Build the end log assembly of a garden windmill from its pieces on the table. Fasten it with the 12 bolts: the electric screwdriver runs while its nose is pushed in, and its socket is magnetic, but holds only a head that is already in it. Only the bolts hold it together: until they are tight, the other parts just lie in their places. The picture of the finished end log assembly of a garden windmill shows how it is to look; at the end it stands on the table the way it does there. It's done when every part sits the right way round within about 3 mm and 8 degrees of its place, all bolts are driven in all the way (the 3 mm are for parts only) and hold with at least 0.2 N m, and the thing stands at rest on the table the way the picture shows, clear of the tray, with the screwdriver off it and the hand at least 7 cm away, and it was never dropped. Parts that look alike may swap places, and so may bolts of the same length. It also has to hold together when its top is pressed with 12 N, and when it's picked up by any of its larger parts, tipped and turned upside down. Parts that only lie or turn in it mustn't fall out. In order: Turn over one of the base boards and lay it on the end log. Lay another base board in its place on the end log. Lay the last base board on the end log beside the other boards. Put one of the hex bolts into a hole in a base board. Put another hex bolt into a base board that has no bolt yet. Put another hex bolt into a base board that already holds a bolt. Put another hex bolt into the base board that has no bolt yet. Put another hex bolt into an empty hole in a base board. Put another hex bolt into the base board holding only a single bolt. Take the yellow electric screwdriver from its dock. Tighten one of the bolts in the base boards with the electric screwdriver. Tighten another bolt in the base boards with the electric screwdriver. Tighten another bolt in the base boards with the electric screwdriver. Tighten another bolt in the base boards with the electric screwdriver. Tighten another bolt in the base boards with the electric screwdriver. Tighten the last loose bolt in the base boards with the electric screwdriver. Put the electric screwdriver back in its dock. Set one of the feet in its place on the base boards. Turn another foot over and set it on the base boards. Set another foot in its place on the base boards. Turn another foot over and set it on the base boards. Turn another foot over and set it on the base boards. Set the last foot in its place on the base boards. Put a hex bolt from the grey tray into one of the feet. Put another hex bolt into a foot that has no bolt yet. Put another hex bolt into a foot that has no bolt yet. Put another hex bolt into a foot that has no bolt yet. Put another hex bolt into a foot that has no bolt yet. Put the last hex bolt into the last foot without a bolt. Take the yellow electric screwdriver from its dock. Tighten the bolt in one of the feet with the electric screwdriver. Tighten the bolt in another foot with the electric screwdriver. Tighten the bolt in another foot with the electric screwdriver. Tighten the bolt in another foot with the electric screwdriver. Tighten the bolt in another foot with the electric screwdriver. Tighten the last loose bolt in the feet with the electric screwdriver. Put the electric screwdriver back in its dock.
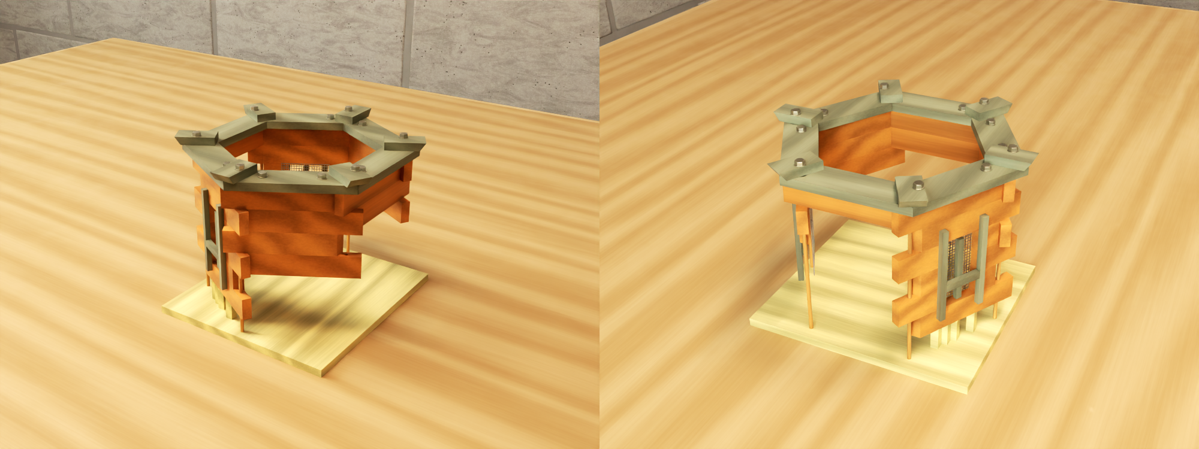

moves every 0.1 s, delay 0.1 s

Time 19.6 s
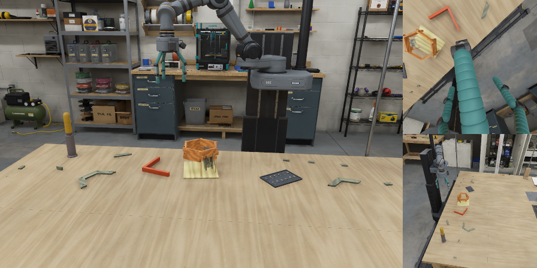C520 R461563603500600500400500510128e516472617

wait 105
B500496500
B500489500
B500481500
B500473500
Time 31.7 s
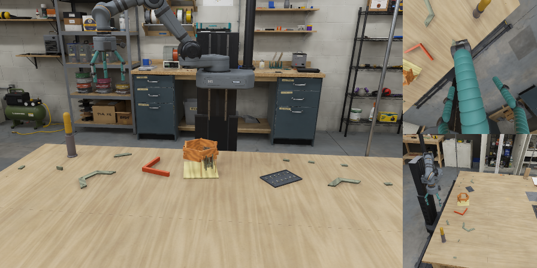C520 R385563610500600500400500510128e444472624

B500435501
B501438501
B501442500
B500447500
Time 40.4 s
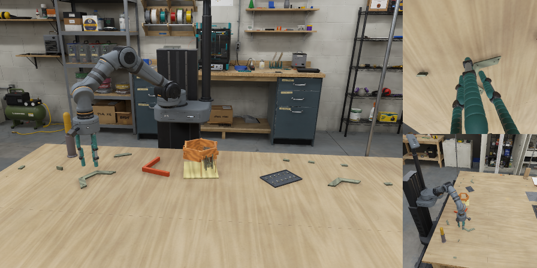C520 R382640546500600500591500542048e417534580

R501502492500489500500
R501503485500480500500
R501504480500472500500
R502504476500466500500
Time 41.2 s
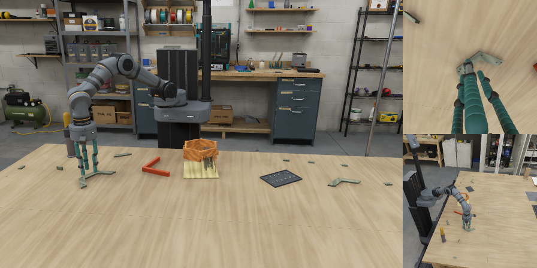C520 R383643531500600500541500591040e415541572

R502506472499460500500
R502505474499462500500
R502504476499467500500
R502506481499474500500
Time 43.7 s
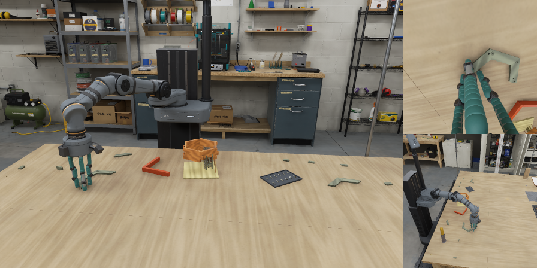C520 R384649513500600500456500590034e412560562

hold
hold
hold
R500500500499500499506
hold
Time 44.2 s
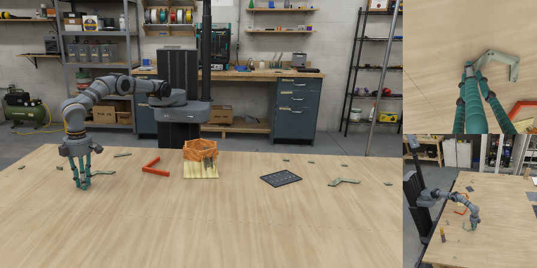C520 R384649513500600500456500590028e412560562

R500500500500500500500
hold
hold
hold
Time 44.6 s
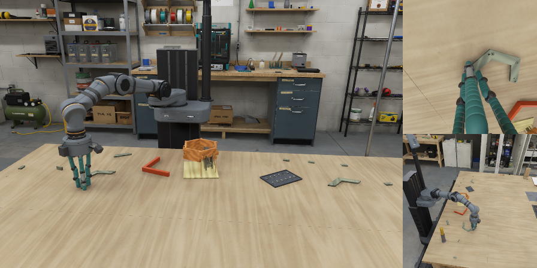C520 R384649513500600499456501590028e412559563

hold
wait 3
R500494500
R501484501
R503472503
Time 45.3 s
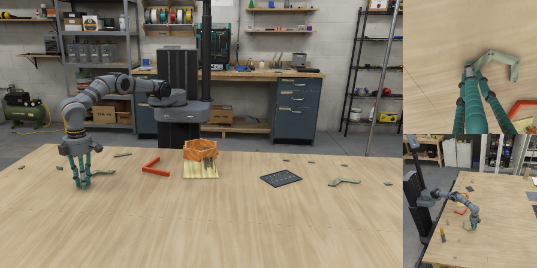C520 R384647512500600499456501590028e412559563

R507464505
R510458508
R513455511
R513455512
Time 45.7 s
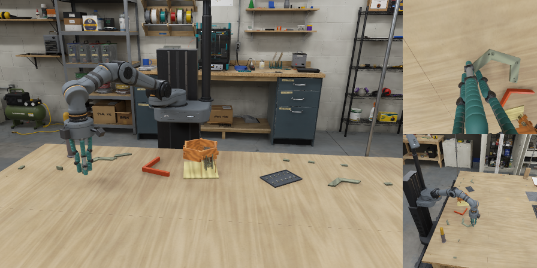C520 R388631515500600498456501590028e415547566

R513457512
R512462510
R510469508
R508476506
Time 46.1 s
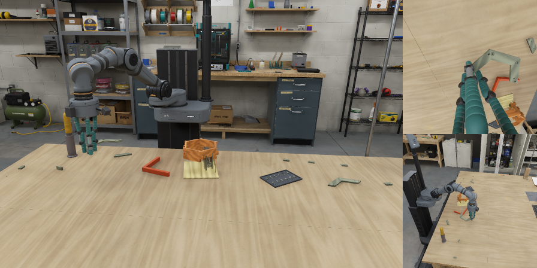C520 R393613519500600499456501590028e420535572

R505483504
R502490503
hold
R500500500
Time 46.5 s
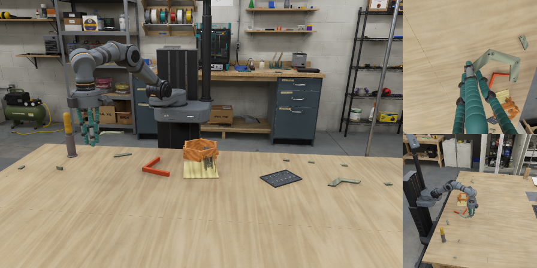C520 R395606521500600499456501590028e421532574

hold
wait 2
B500501500
B500503500
B500504500
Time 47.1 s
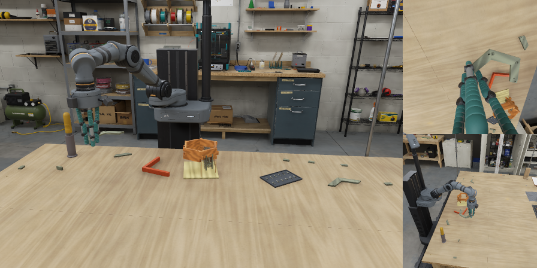C520 R395607521500600499456501590028e421532573

B500505500
B500506500
B500507500
B500508500
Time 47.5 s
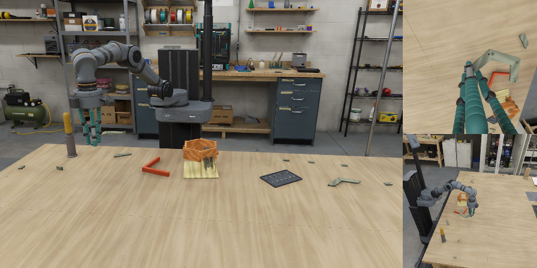C520 R397607520500600499456501590028e424532573

B500509500
B500509500
B500510500
B500510500
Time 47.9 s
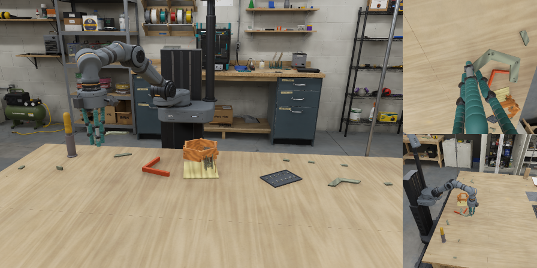C520 R401607520500600499456501590028e427532573

B500510500
B500510500
B500511500
B500510500
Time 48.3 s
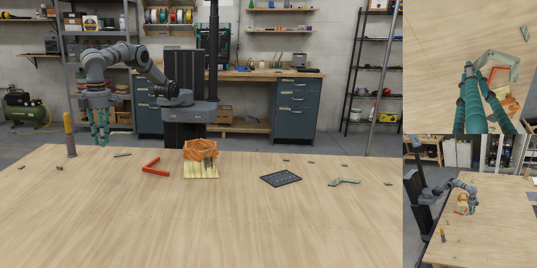C520 R405607520500600499456501590028e432532572

B500510500
B500509500
B500508500
B500507500
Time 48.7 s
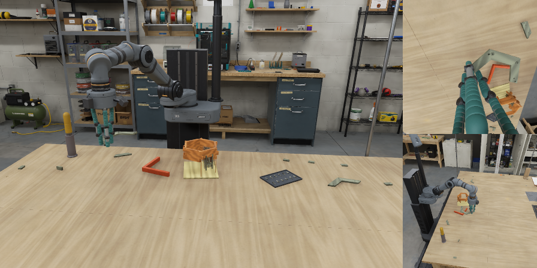C520 R410607519500600499456501590028e436532572

B500506500
B500505500
B500504500
B500503500
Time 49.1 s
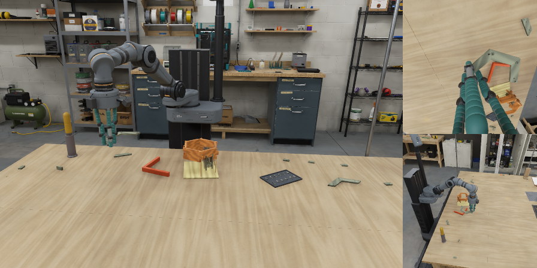C520 R412606519500600499456501590028e439532572

hold
B500501500
B500501500
B500502500
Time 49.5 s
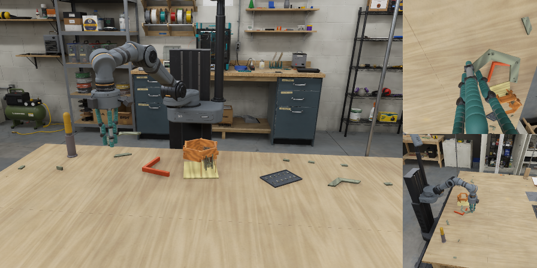C520 R413607519500600499456501590028e440532572

B500504500
B500505500
B500506500
B500507500
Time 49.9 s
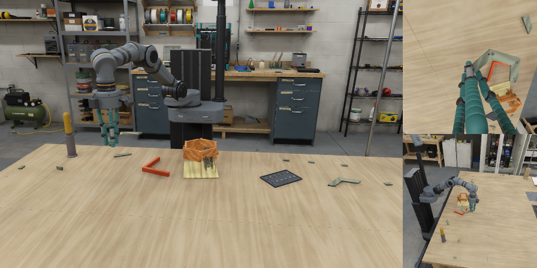C520 R415607519500600499456501590028e441532572

B500508500
B500509500
B500510500
B500510500
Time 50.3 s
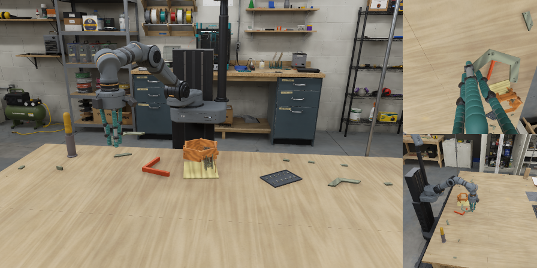C520 R417607518500600499456501590028e444532571

B500510500
B500510500
B500510500
B500510500
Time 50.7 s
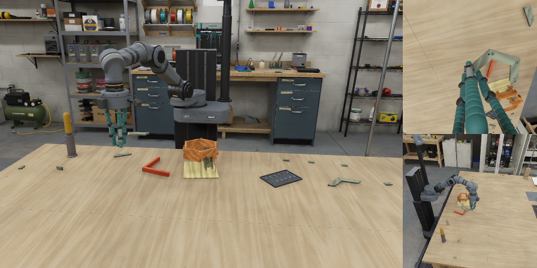C520 R422607518500600499456501590028e449532571

B500510500
B500510500
B500509500
B500508500
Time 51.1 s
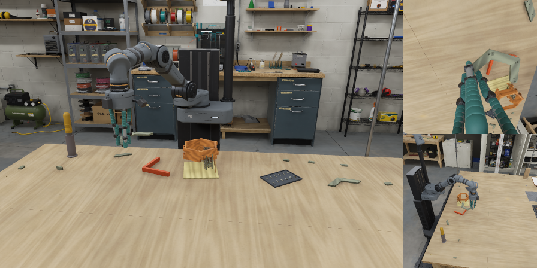C520 R427607517500600499456501590028e453532570

B500507500
B500507500
B500506500
B500504500
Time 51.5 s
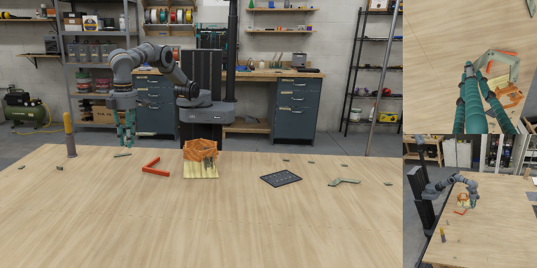C520 R430607517500600499456501590028e457532570

B500503500
hold
hold
B500501500
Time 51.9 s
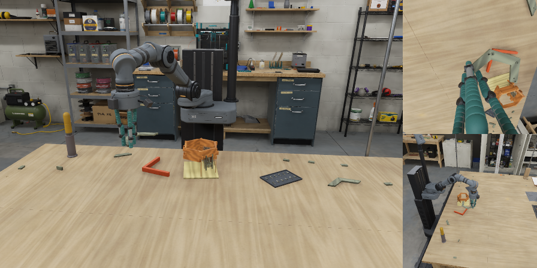C520 R431607517500600499456501590028e458532570

B500502500
B500503500
B500505500
B500506500
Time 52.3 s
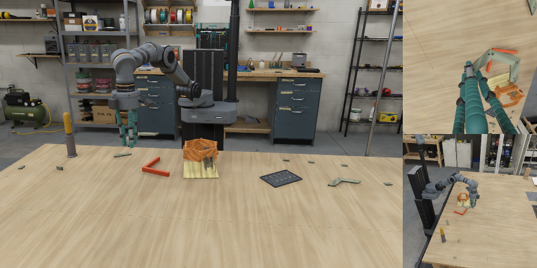C520 R432607517500600499456501590028e459532570

B500507500
B500508500
B500509500
B500509500
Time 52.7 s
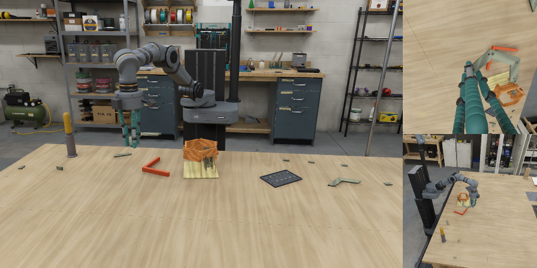C520 R435607517500600499456501590028e462532569

B499510500
B499510500
B501510500
B501510500
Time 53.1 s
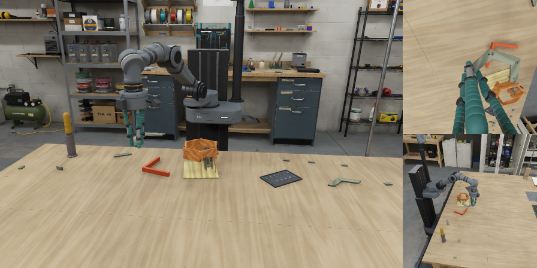C520 R439606517500600499456501590028e466532569

B499511500
B499510500
B500510500
B500509500
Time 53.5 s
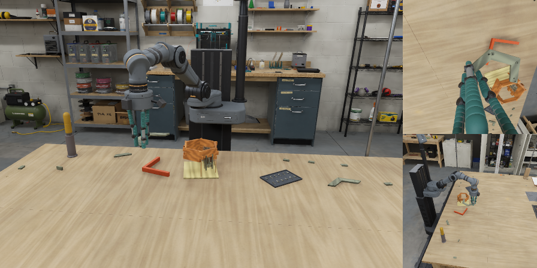C520 R444606516500600499456501590028e470532569

B500508500
B500507500
B500507500
B500506500
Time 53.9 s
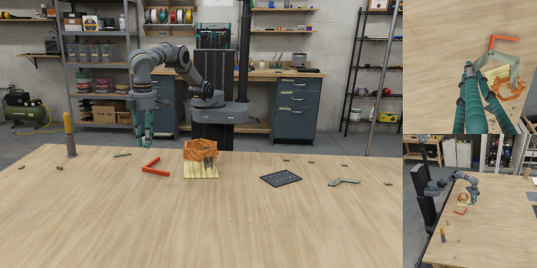C520 R448606516500600499456501590028e474532569

B500504500
B500502500
B500501500
hold
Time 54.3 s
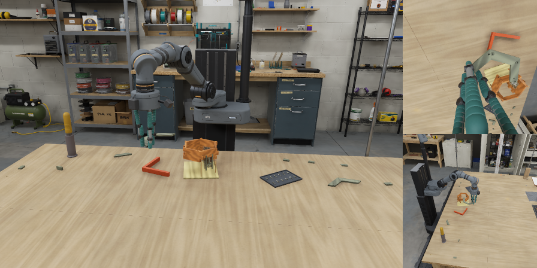C520 R450606515500600499456501590028e476532568

B500501500
B500503500
B500504500
B500505500
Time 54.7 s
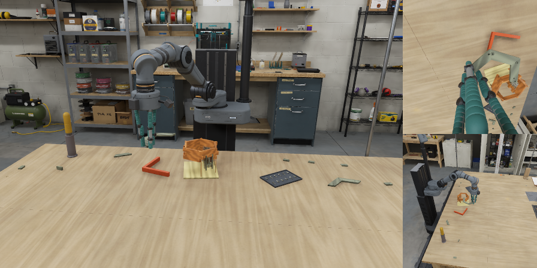C520 R450607515500600499456501590028e476532568

B500506500
B500507500
B500508500
B500509500
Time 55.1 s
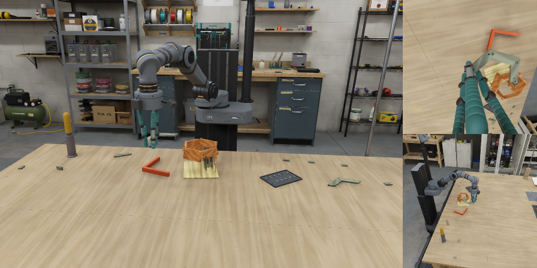C520 R453607515500600499456501590028e479532568

B500509500
B500510500
B500510500
B500510500
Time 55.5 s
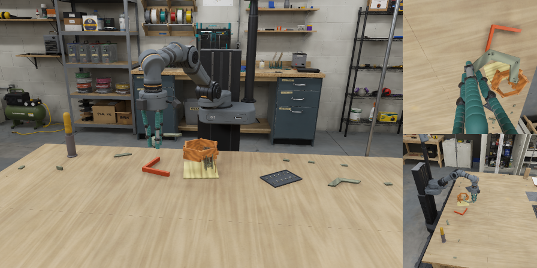C520 R457607515500600499456501590028e483532568

B500510500
B500511500
B500510500
B500510500
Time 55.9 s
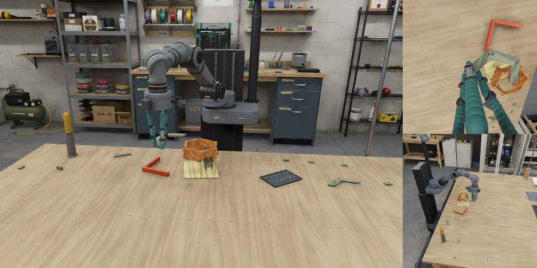C520 R462607514500600499456501590028e488532567

B500509500
B500508500
B500507500
B500506500
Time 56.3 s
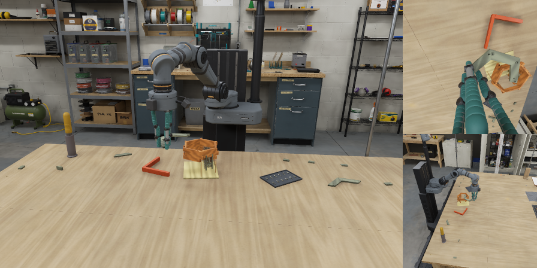C520 R466606514500600499456501590028e492532567

B500505500
B500504500
B500503500
hold
